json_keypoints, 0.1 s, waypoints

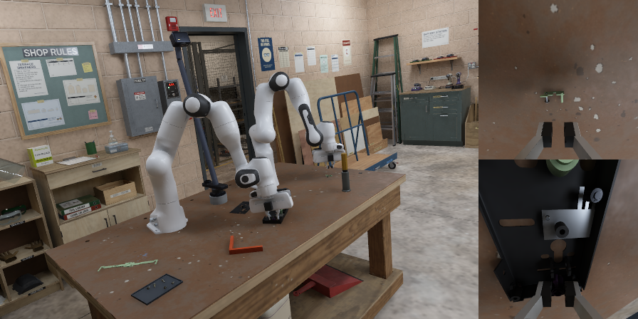R 481 -69 28, 18 -4 -98, 88 45 14, 15. L 333 652 69, 0 0 -100, 74 67 -1, 14. Camera 1510 -1163 643, -73 66 -21, 69 72 -13
{"right": {"points": [459.7, -64.4, 145.9, 466.0, -76.7, 25.5, 496.5, -61.1, 30.5]}, "left": {"points": [333.7, 652.6, 189.3, 345.7, 663.3, 69.2, 320.9, 640.7, 69.4]}}

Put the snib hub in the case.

{"right": {"points": [454.6, -67.8, 144.2, 467.0, -76.7, 24.3, 492.8, -63.5, 29.6]}, "left": {"points": [332.8, 653.2, 189.8, 345.7, 663.3, 69.7, 320.6, 641.0, 69.9]}}
